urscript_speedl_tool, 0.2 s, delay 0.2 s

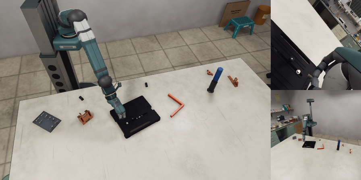R -83 970 611, 1 100 -8, 57 -7 -82, 0, tips 18 38 106, 20 51 108, 6 45 63. Base. Camera 1047, 0 76 65, 100 0 0

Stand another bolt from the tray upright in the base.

speedl(in_tool([0.181, 0.038, 0.064, 0.05, 0.26, 0.11]), a=5)
rq_move(255)
set_thumb([0.000, 0.000, 0.000])
set_index([0.000, 0.000, 0.000])
set_middle([0.000, 0.000, 0.000])
set_base([0.000, 0.000, 0.00])
